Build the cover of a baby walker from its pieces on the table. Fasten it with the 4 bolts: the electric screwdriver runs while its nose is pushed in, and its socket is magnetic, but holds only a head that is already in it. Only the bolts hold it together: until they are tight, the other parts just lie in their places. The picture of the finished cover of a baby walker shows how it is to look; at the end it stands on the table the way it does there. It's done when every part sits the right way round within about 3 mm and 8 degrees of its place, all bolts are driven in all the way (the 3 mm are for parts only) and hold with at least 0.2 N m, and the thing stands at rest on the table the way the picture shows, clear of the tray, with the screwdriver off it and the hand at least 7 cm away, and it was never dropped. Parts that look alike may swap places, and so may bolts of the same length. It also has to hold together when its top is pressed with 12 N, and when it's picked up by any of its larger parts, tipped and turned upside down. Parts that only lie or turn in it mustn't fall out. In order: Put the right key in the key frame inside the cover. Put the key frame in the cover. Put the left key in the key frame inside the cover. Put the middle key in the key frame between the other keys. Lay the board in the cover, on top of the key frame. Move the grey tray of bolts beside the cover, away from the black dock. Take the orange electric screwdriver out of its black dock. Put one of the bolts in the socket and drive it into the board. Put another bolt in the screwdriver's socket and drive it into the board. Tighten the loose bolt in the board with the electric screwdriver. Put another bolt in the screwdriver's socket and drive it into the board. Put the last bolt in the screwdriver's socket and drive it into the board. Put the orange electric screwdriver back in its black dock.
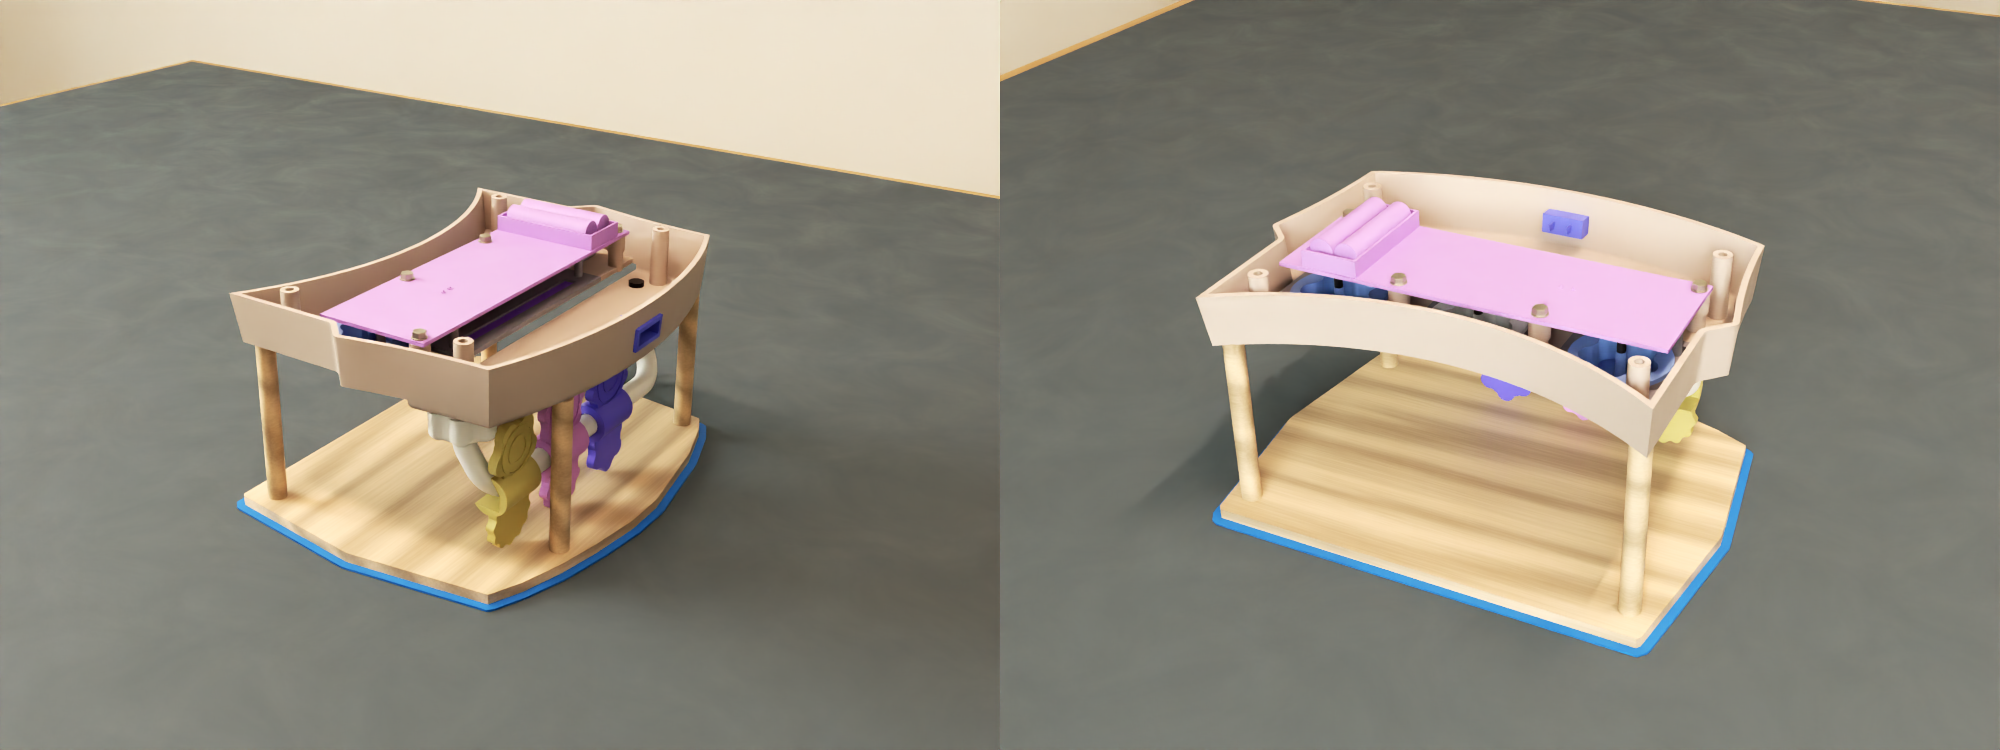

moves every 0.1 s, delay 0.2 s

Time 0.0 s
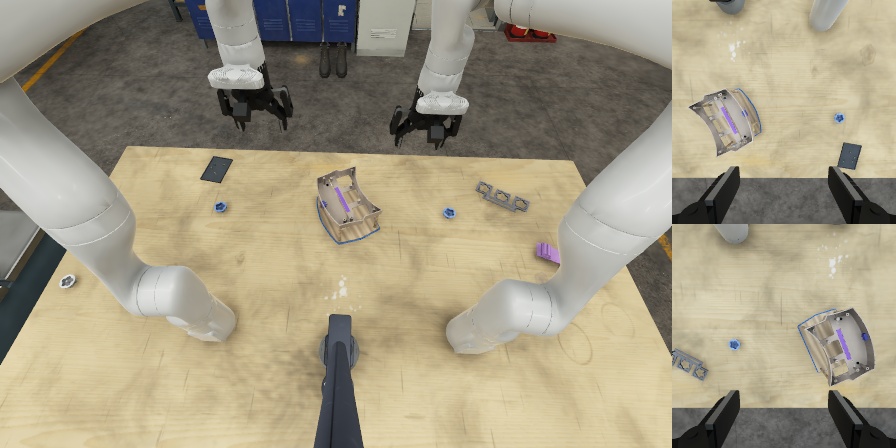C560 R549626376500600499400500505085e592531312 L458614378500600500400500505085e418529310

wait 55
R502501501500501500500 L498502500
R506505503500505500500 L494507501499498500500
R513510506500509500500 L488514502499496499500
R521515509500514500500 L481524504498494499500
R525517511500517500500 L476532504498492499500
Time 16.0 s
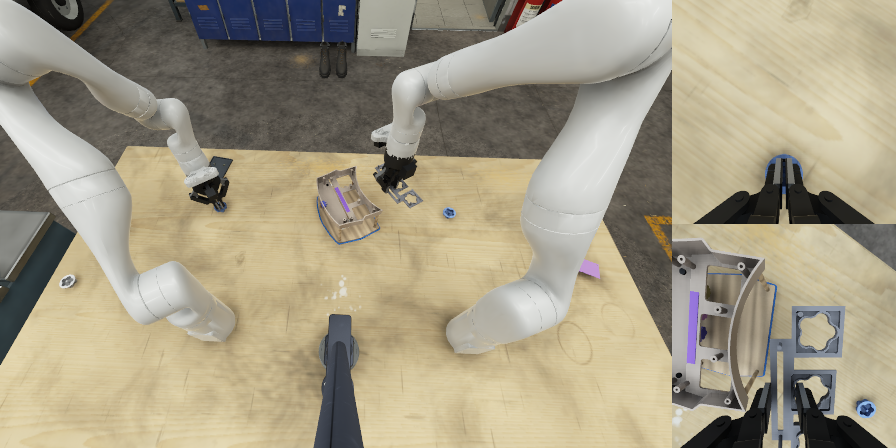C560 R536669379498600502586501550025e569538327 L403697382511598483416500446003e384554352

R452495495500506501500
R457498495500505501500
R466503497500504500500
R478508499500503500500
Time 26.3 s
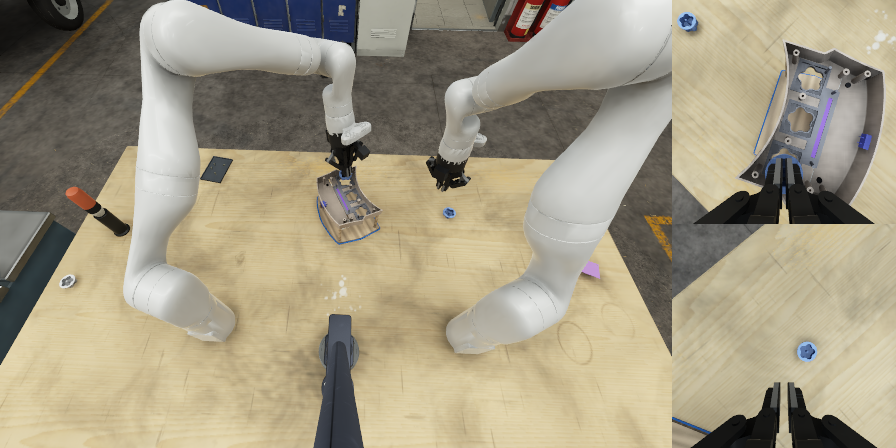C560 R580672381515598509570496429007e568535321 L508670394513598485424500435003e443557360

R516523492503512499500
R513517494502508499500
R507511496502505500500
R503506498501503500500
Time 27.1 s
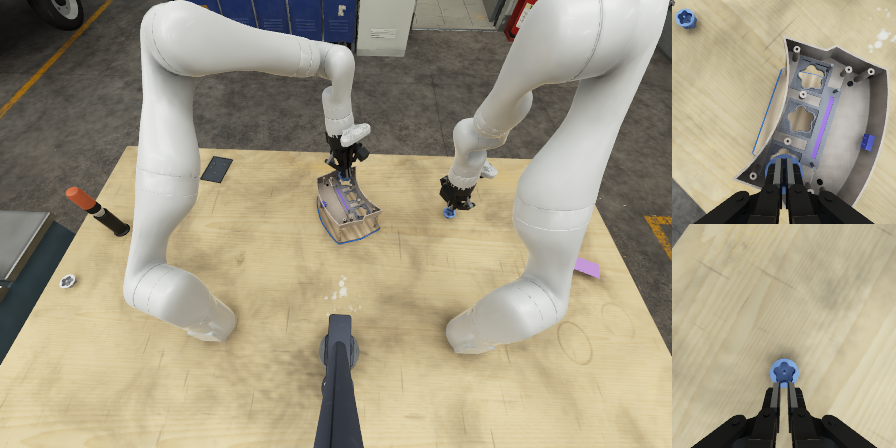C560 R591687376519598510548500412007e565541331 L507670394514598485424500435003e443557360

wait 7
R501501500 L500501500
R504507501 L500505500500501500500
R508514503 L500509500
R509516504500499500500 L501509500499501500500
R507513504 L501506501
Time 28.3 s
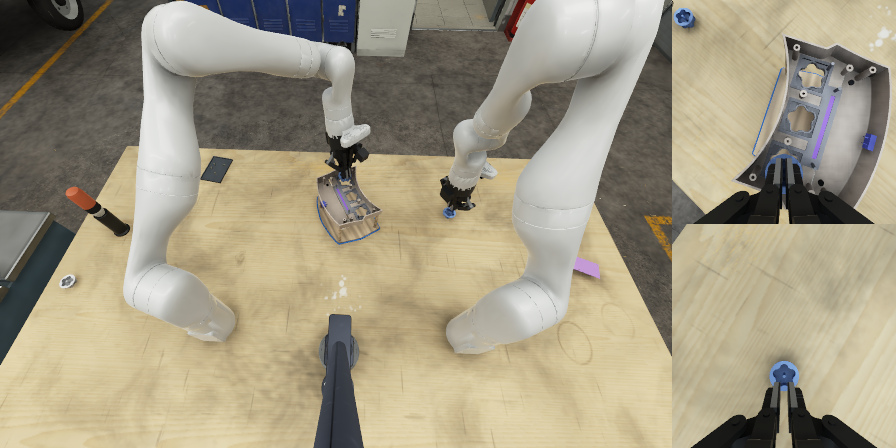C560 R592689377519598510548500412007e566541332 L507672394513598485423500436003e443558360

R504509502 L500505500
R501506501 L500503500
R500504500 L500503500
R501504500 L500503500
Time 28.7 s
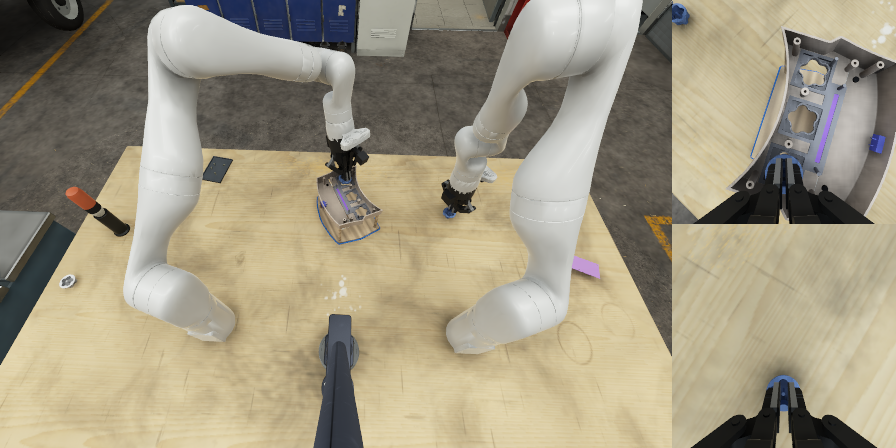C560 R595695378519598511549500413007e567545338 L508674394513598484423500436003e444560362

R501504500 L499505500
R500504500 L500505500
R500504500 L500505500
R500504500 L500504500
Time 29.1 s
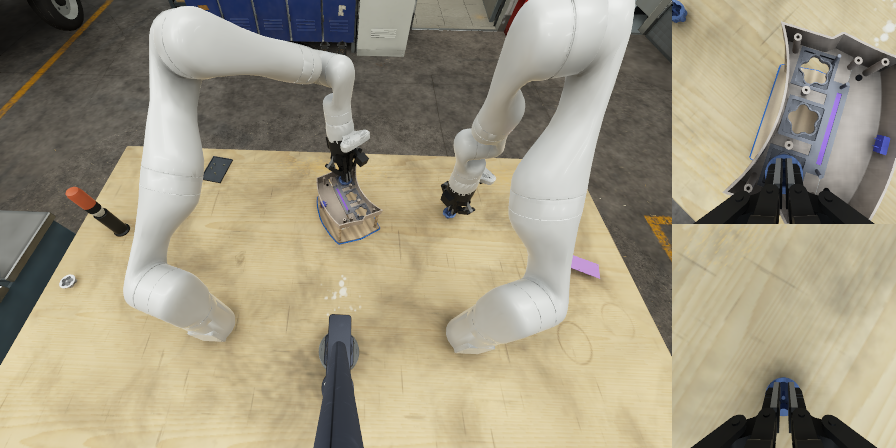C560 R595696378519598511549500413007e567546340 L508676394513598484423500436003e444560363

L500503500
hold
hold
R500503500500500500495
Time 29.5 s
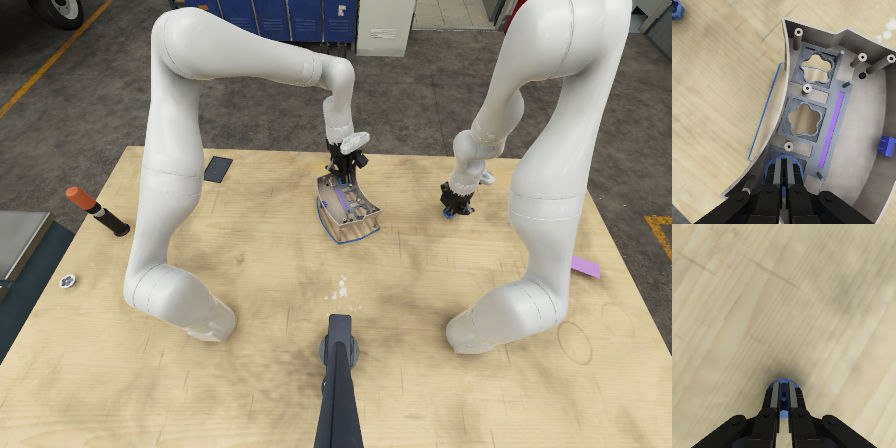C560 R595697378519598511548500413007e568546341 L508677394513598484423500436003e444561363

hold
hold
R500502499500500500494
hold
hold
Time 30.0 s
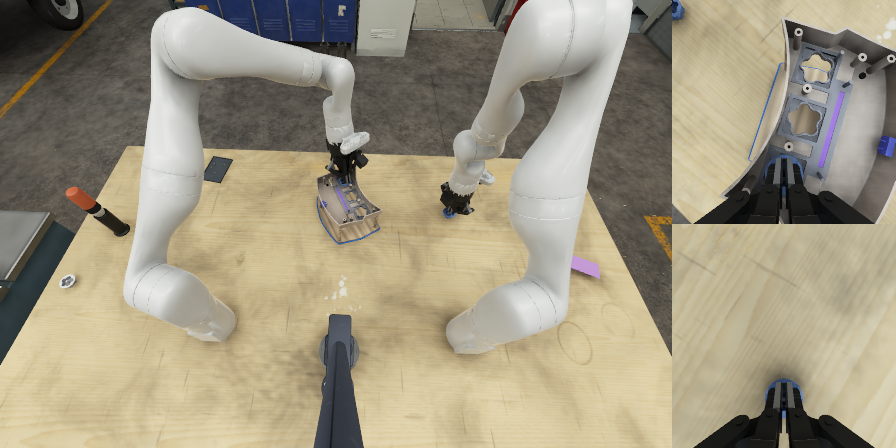C560 R595697378519598511548500413003e568546341 L508677394513598484423500436003e444561363

hold
hold
hold
Re491503502 Le491504507
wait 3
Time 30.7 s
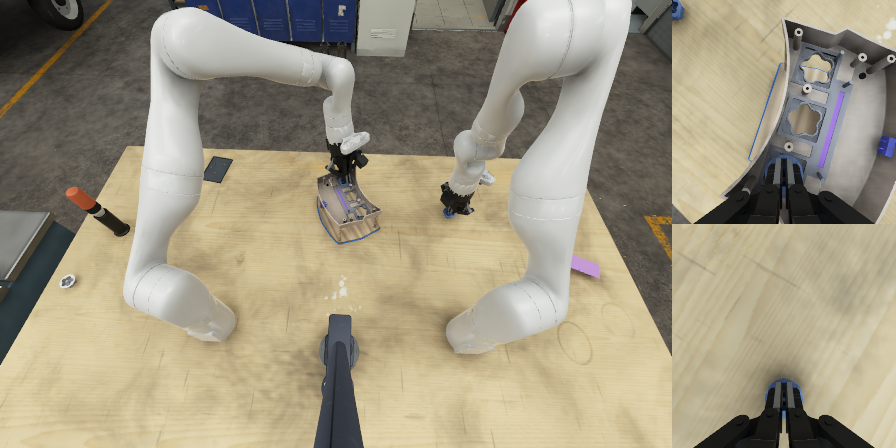C560 R595697378519598511548501412003e567546341 L508677394513598484423500436003e443561364

hold
L500501500500500500514
L500501500500500500503
hold
hold
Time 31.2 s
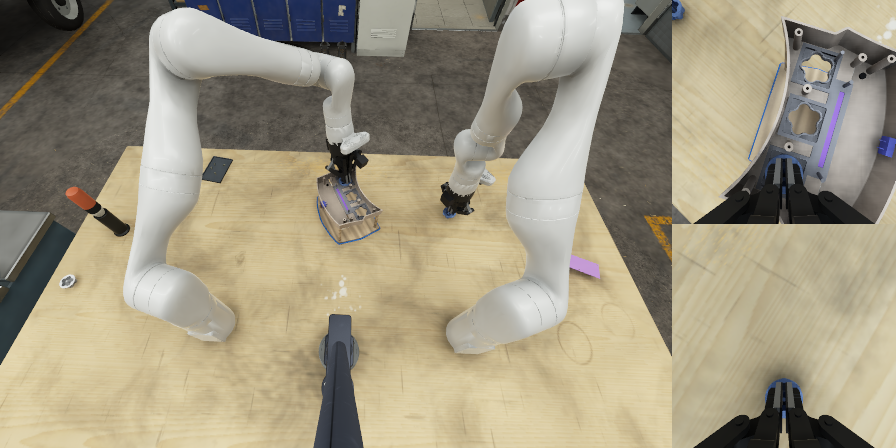C560 R595697378519598511548501412003e566547341 L508677394513598484423500436015e442562365

hold
hold
hold
hold
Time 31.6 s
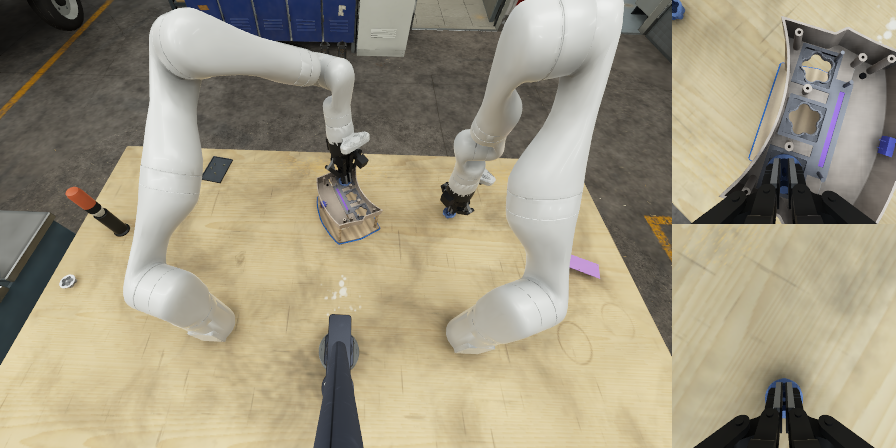C560 R595697378519598511548501412003e566547341 L508677394513598484423500436008e442562365

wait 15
R500497499 L500496500
R501488500 L500487500
R497476502500497500500 L496475499
R491467501499494500500 L490467496500498500500
R482462501499489500500 L476472491500496500500
